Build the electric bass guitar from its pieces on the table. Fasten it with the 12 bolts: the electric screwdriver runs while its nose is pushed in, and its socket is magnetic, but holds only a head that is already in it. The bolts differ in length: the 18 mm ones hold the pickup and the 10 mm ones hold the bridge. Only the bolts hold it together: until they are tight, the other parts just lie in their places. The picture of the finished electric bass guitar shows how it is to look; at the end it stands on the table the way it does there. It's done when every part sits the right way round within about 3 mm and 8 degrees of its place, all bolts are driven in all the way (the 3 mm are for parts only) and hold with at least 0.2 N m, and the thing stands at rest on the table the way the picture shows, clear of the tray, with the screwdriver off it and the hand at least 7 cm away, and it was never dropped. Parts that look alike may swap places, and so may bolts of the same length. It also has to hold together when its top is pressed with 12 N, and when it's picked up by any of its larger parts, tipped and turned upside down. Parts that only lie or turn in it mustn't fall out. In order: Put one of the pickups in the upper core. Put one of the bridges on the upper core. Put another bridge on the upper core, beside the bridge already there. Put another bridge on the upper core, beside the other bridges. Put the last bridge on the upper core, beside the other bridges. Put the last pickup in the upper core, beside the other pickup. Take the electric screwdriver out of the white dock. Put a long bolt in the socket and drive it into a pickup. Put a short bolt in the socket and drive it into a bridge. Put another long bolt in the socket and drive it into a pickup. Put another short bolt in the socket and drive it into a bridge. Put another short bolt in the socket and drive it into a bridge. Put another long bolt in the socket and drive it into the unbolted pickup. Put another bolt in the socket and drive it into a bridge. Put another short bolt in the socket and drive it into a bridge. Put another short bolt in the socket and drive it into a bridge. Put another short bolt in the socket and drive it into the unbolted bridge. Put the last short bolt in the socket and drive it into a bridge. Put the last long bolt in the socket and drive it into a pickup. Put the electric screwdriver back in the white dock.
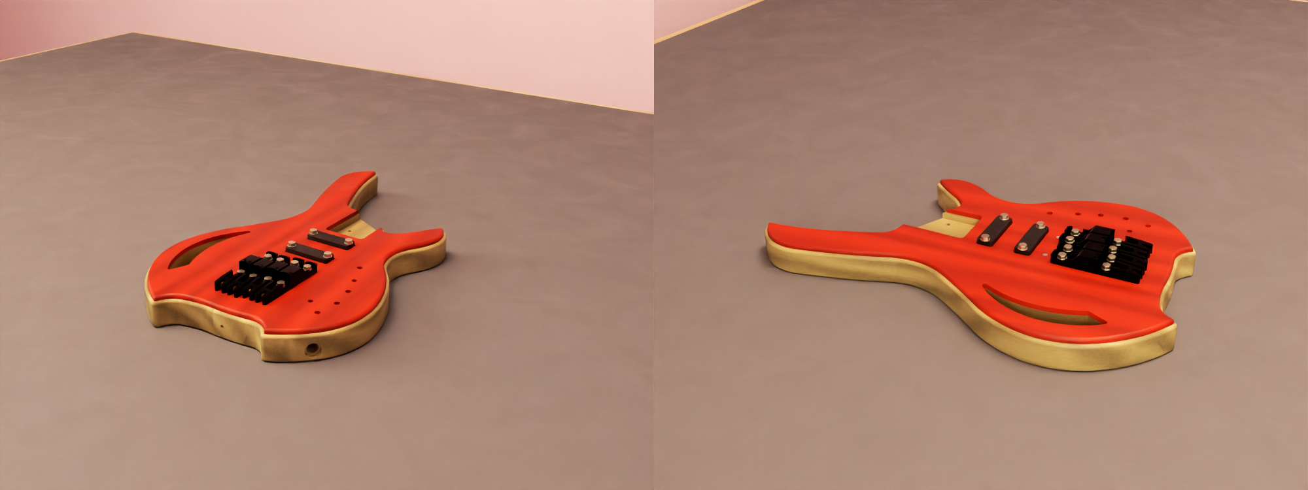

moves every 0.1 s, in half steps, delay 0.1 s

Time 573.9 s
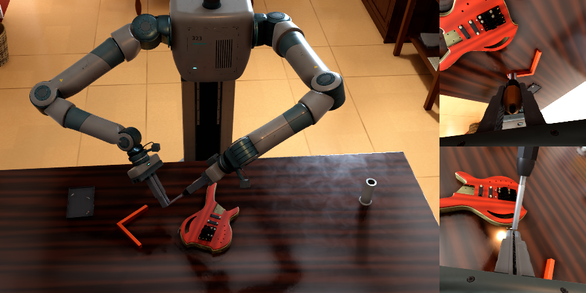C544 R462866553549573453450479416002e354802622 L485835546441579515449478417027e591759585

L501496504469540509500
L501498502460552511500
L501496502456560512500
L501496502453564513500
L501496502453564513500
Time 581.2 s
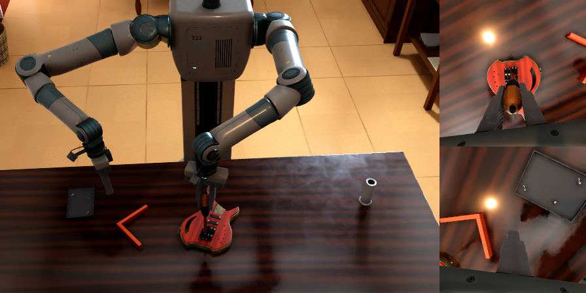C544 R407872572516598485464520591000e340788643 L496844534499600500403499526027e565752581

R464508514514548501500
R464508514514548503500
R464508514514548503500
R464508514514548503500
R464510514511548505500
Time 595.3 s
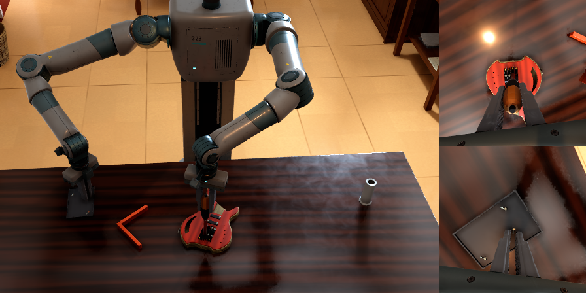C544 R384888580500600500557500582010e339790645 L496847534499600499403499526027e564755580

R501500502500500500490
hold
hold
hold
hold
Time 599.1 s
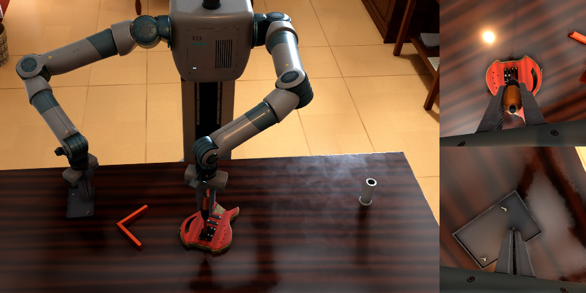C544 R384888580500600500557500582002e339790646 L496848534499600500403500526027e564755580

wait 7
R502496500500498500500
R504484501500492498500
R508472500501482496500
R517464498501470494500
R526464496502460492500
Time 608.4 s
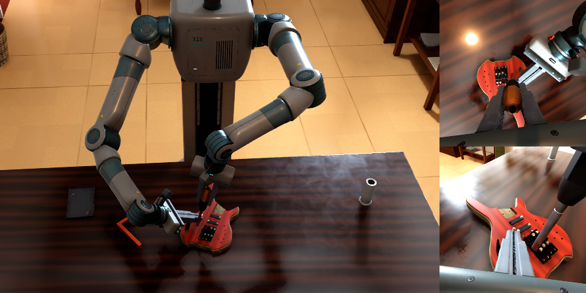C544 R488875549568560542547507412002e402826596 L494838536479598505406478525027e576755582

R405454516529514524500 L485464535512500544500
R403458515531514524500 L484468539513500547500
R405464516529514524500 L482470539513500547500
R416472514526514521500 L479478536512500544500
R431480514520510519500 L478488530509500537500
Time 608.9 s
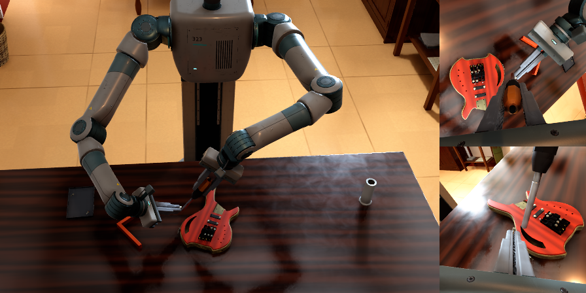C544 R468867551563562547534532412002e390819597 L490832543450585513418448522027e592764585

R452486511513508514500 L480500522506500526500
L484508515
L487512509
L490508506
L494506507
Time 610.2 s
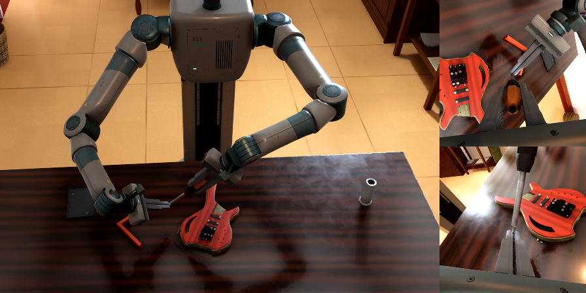C544 R462865552561562549529539413002e387817598 L486834546440579515424439521027e595771586

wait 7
L498500501
L495502503
L493502502
L495502503
L497502503
hold
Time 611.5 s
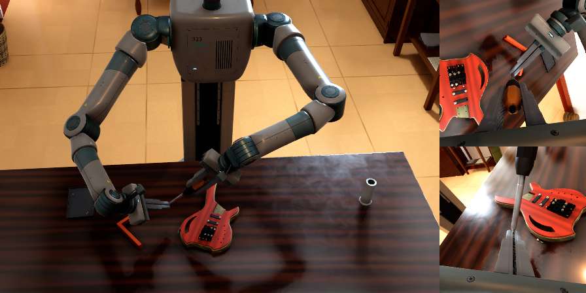C544 R462866552561563549529539413002e387817598 L484835546440579515424439521027e594771586

hold
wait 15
L501500502
L501500502506492500500
L501500502515480498500
L501500502526464494500e493484496
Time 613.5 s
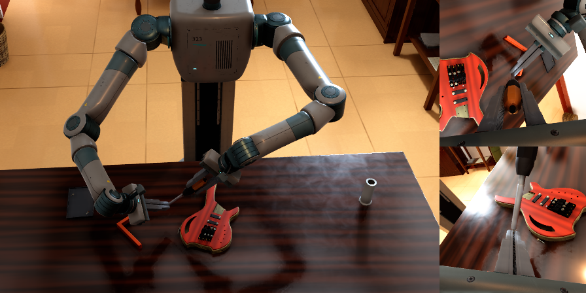C544 R462866552561563549529539413002e387817598 L485835546440578515423438516027e594772586

Re512496495 L501498502537452491500
L501498502544442488500e489476495
R502494500500500498500 L500496502547438487500
L501500504548436487500
L500496502548436487500
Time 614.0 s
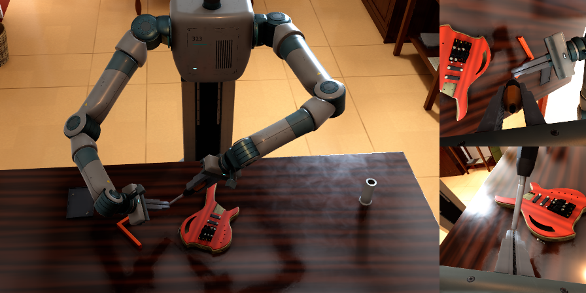C544 R462866552561562549530540413001e387817598 L485835546440579515422447466027e593766585

L501496502548436489500
L501498504548436487500
L501498504548436489500
L499496504547436487500
L499498504535454492500
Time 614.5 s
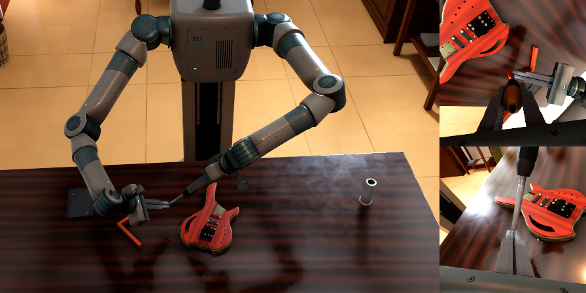C544 R462866552561562549530539413002e387817598 L485835546440578515446474420027e592760585

L499498504514482495500
L500500502498502501500
L501500502491512504500
R503496503500500500500
hold
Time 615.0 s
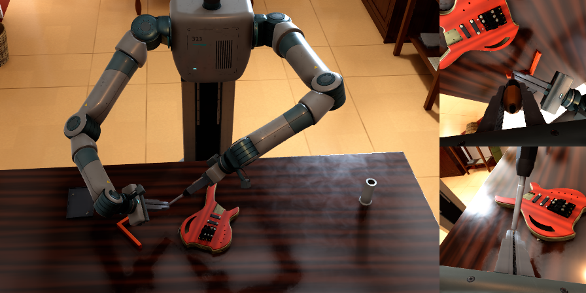C544 R462866552561562549530540413002e387817598 L485835546440579515450478416027e591759585

hold
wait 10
L501498504
L501498504491510502500
L501498504482524506500
L501498502469540509500
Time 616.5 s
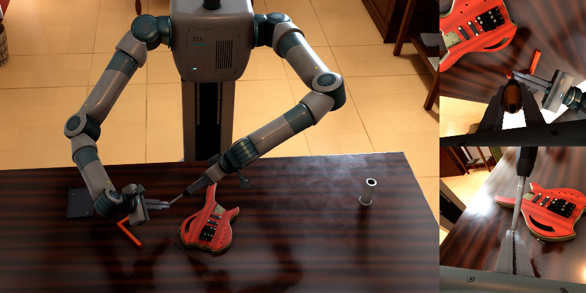C544 R462866552561562549530540413002e387817598 L485835546440579515446474420027e592760585

L501498502460554511500
L500498502456560512500
L500498502453564513500
L500498502453564513500
L501498504451564515500
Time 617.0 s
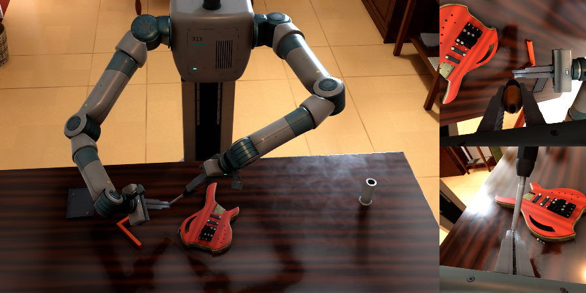C544 R462866552561562549530540413002e387817598 L485835546441579515423450460027e593766585

L501498504451564515500
L501498504451564515500
L499498504452564513500
L499498504455562514500
hold
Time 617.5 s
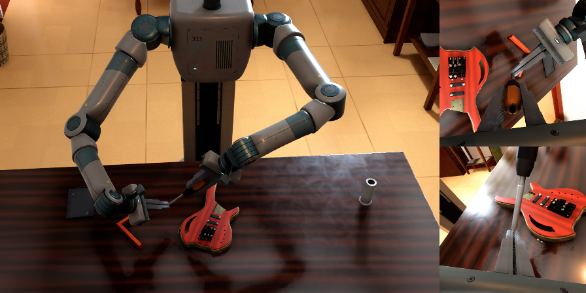C544 R462866552561562549530540413002e387817598 L484835546441579515423439517027e594771586

L499500504491512504500
L499500504506492500500
L499498504509488498500
L499498504506492500500
hold
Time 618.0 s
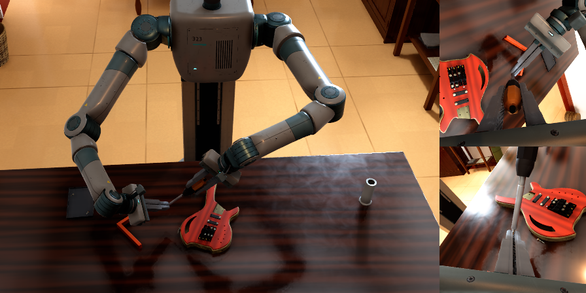C544 R462866552561562549530540413002e387817598 L484835546441579515424439521027e594772586

hold
L499498504502498500500
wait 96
L501496504
L501496502506492500500
L501496502515480498500
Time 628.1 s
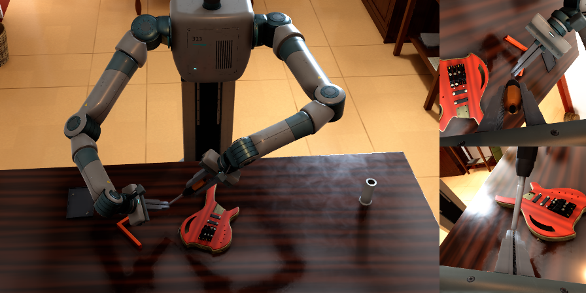C544 R462866552561562549530540413002e387817598 L484835546441579515423439520027e594771586

L500498502528462495500
L500498502537448491500e491478496
L499498504544440488500
L499498504548436489500
L499498504548434489500
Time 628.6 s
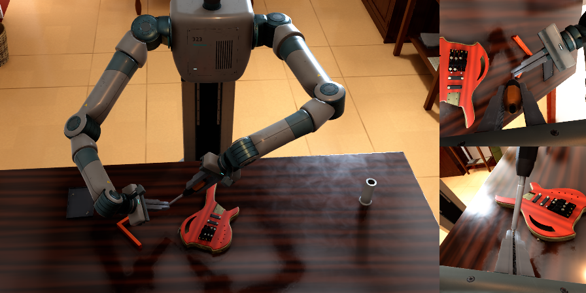C544 R462866552561562549530540413002e387817598 L484835546441579515420443483027e593767585

L501498502548434487500
L500498502548434487500
L499498504548434487500
L499498504548434487500
L499498504546436489500
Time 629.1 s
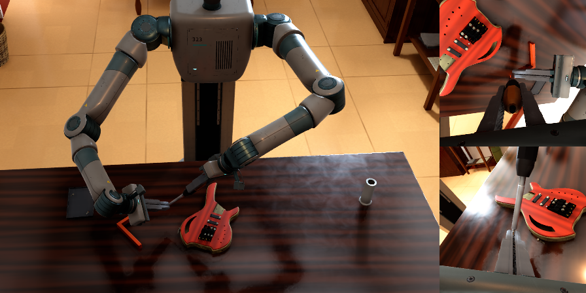C544 R462865552561562549530540413001e387817598 L484835546441579515436465431027e592761585

L501496504533456492500
L501496504513482497500
L501498502498504501500
L501498502493512504500
L501498502493510502500
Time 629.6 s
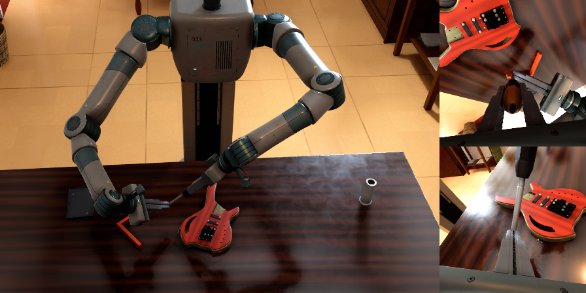C544 R462866552561562549530540413002e387817598 L484835546441579515452480415027e591759585

hold
hold
hold
hold
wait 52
R501498502500500500514
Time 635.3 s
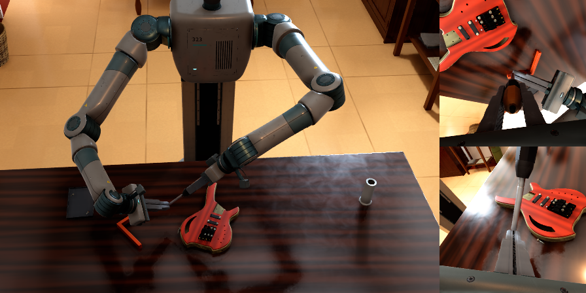C544 R462866552561562549530540413002e387817598 L484835546441579515449477417027e591759585

R501498502500500500508
hold
hold
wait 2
R500496502 L504494501
R481490493498498501500 L512486501499500498500
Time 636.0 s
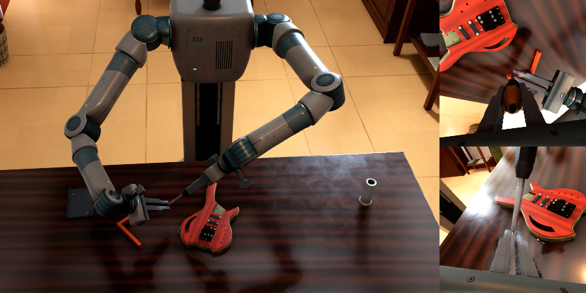C544 R462866552561562549530540413009e387817598 L484836546441579515449478417027e591760585

R458484487493496502500 L523476498498500493500
R426484492482492506500 L530474495495500480500
R400490506473488510491 L535478492491500469500
R380500520468484515500 L535490492489500460500
R369510531465482516500 L540502489488500456500
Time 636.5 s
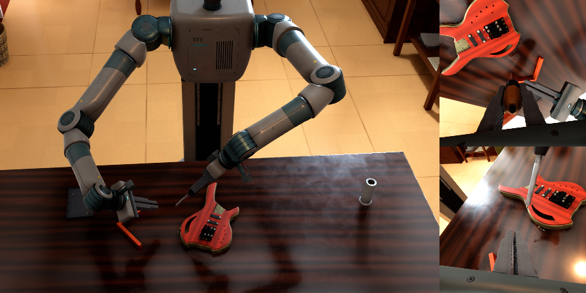C544 R446864552555571544533530411000e378812601 L490832544453588512446482418027e588749585

R369516539465480516500 L538514489489500454500
R373520547467478518500 L536522488489500454500
R376520552467478518500 L531526491489500454500
R375518553468476519500 L527528492488500456500
R373516553468476519500 L519526497487500460500
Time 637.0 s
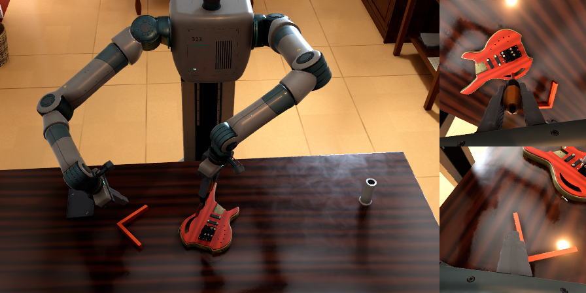C544 R419869560539587531544512411000e358805618 L496837542485599504442495419027e572738585

R374512551470476519500 L515522498490500467500
R376514550472476522500 L511520499493500480500
R378514550472474522500 L506518500
R380516551473474524500 L506516501
R380516552473474524500 L504512501
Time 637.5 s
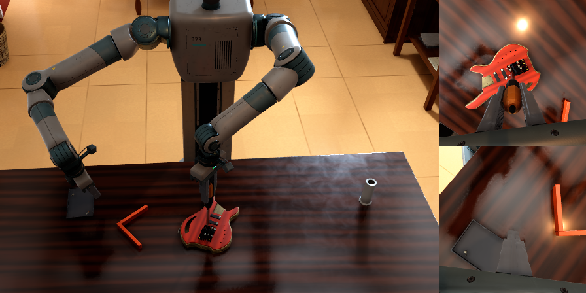C544 R392872570521596517559501419000e344795636 L498842541500600500442500419027e562737584

R380520552475474525500
R383526549476474523500 L500502502
R399536541480476522500
R422542530483480518500
R456538518488488514500
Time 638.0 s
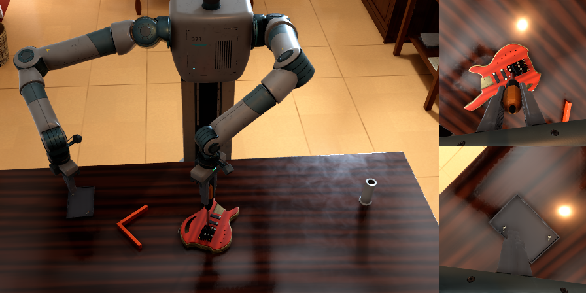C544 R370879580503600503572500431000e336784652 L498844541500600500442500419027e562738584

R482530508
R499520504
R502512500
R503506503
hold
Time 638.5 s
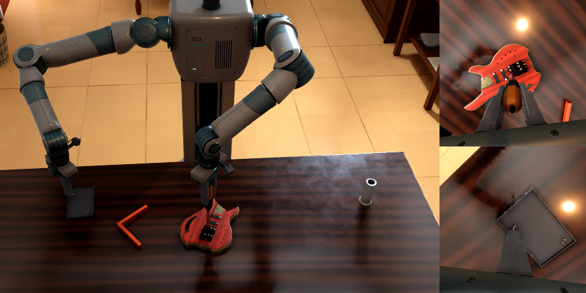C544 R367884580500600500574500433000e336784653 L498844541500600500442500419027e562738584

R503500503
hold
hold
hold
hold
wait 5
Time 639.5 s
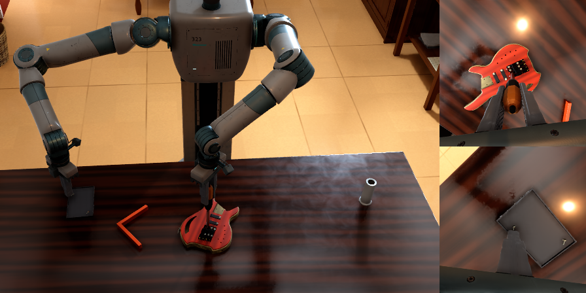C544 R367884580500600500574500433000e336785653 L498844541500600500442500419027e562738584

hold
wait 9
L503498503
L505500503
L505502503
L506504501
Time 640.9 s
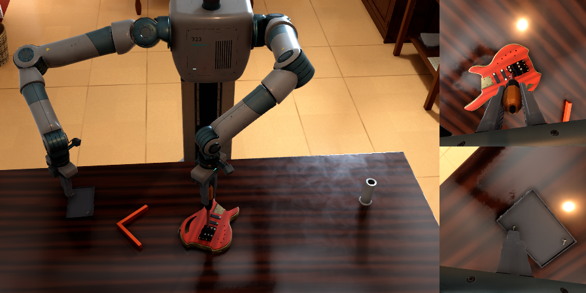C544 R367884580500600500574500433000e336785653 L498844541500600500442500419027e562738584

L504504501
L504504501
L501502502
hold
hold
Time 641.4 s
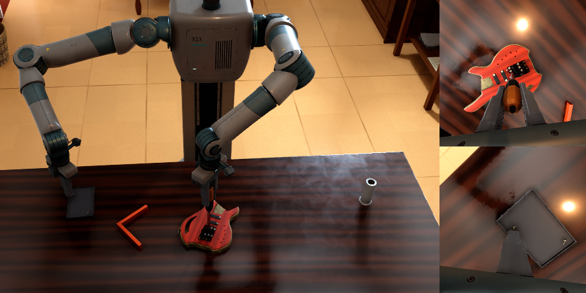C544 R367884580500600500574500433000e336785653 L499846541500600500442500419027e562739584

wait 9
L501498502
hold
L500500500
L500498498
L500498498
L500498500
hold
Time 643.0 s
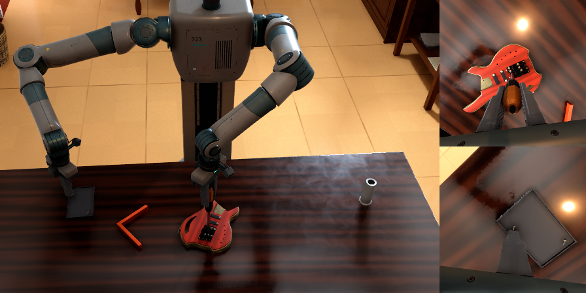C544 R367884580500600500574500433000e336785653 L498846541500600500441500419027e562740583

L501500502
hold
hold
hold
hold
hold
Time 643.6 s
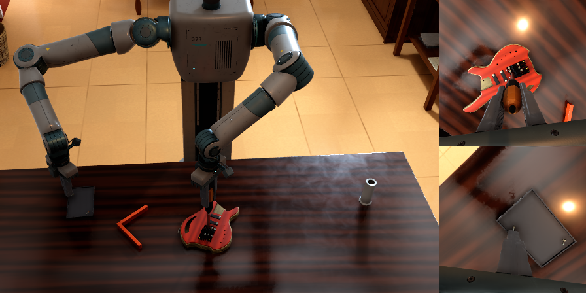C544 R367884580500600500574500433000e336785653 L498846541500600500442500419027e562740583

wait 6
L501496502
L503496505
L502496507
L504496507
L501496504
L500496502
L500496500
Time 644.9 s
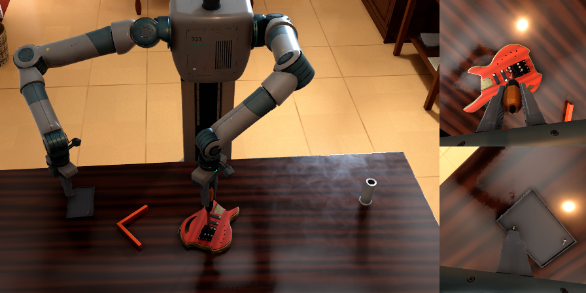C544 R367884580500600500574500433000e336785653 L498846541500600500442500419027e562739583

L504496501
L503498505
L500498506
L500498502
L500498498
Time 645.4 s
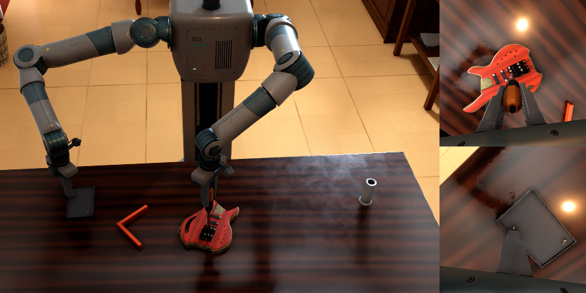C544 R367884580500600500574500433000e336785653 L498846541500600499441500419027e562739583

L502498500
L503498505
hold
hold
hold
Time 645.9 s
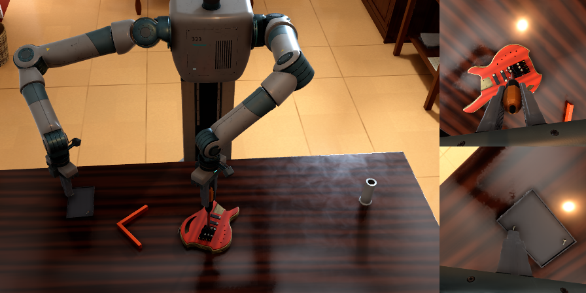C544 R367884580500600500574500433000e336785653 L498847541500600499442499419027e562739583

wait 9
R501498502 L501500502
R501502502 L501504502
R501506502 L501506502
R502508500 L501510502
R502510500 L503510503
R502508500
hold
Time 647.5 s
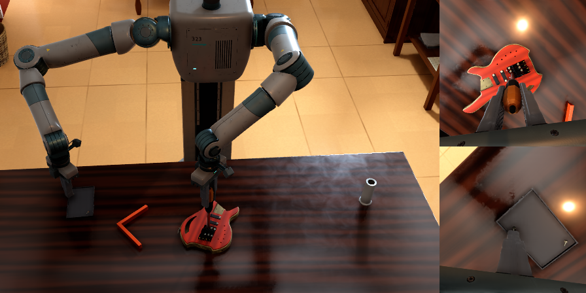C544 R367886580500600500574500433000e336786653 L498847541500600499442500419027e562740583

R505500505 L503506503
R507498506
R508498508
R508498508
R508498508 L502506500
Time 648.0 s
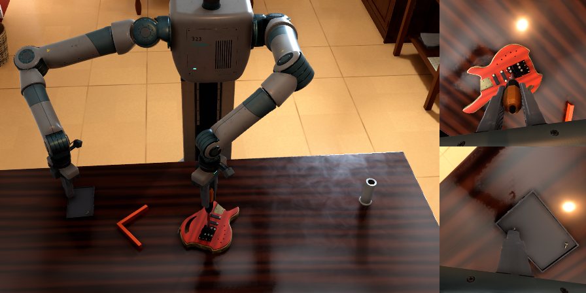C544 R368887581500600500574500433000e336786653 L499847541500600500442499419027e562740583

R508498508
R508498508 L501508502
R508498508
R508498510
R508498510
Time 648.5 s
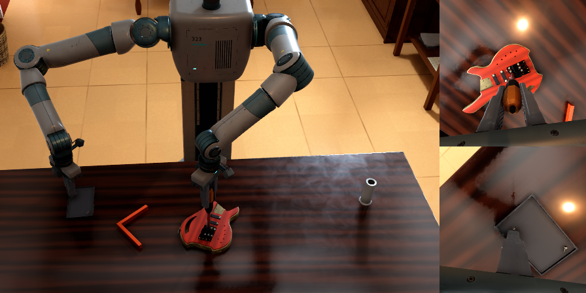C544 R370887583500600500574500433000e336785653 L498848541500600500442500419027e562741583

R508498510
R508498508 L503506503
R508498508
R508498508 L503508503
R508496508
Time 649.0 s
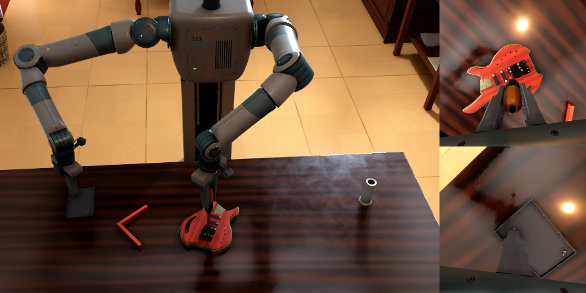C544 R371887584500600500574500433000e336785654 L499848541500600500442500419027e562741583

R506496508
R505494505
R501494502 L501506504
R500492500
R499492498500500500514
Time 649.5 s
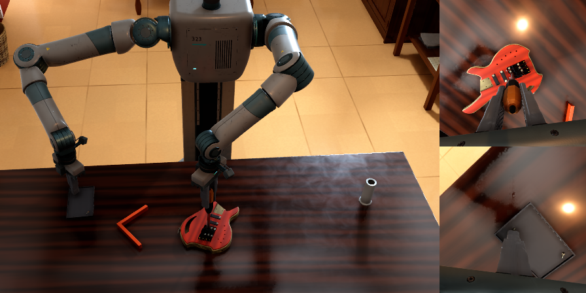C544 R372886585500600500574500433000e336784654 L499848541500600500442500419027e562741583

R499492498500500500509
L501508502
hold
hold
hold
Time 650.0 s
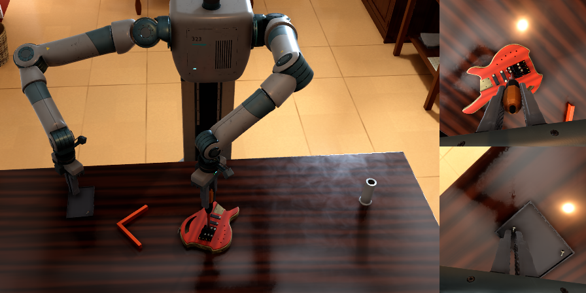C544 R371886584500600500574500433008e336784654 L498848541500600500442500419027e562741583

hold
hold
hold
hold
hold
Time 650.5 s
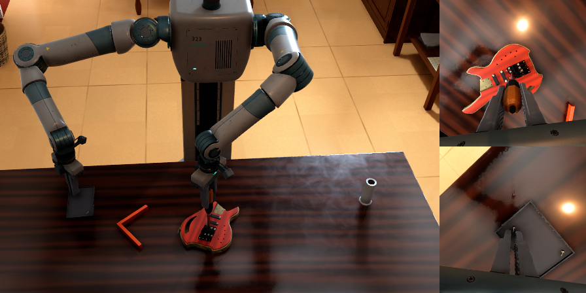C544 R371886584500600500574500433008e336784654 L498848541500600500442500419027e562741583

hold
L501502504
L503494503
L503492503
L503494503
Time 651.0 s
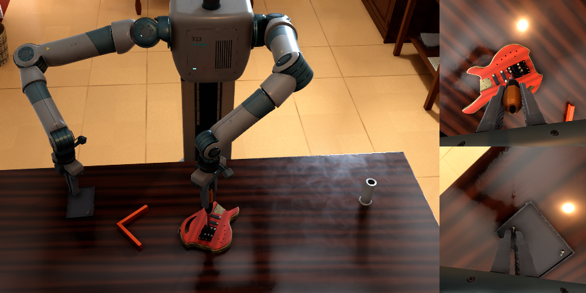C544 R371886584500600500574500433008e336784654 L498848541500600500442500419027e562740583

hold
hold
hold
hold
L501496502
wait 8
R503500503500498500500
R503502503500494500500
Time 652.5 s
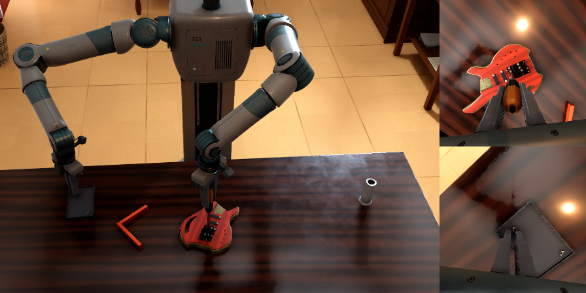C544 R371886584500600500574500433008e336784654 L499848541500600500442500419027e562740583

R503506503
R501510502
R501510504500498500500
R501508502
R501504502
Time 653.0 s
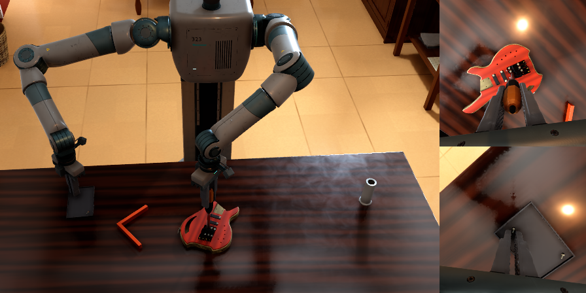C544 R372888585500600500576500435008e336785654 L498848541500600500442500419027e562740583

hold
R501500502
R501500502500500500492
hold
hold
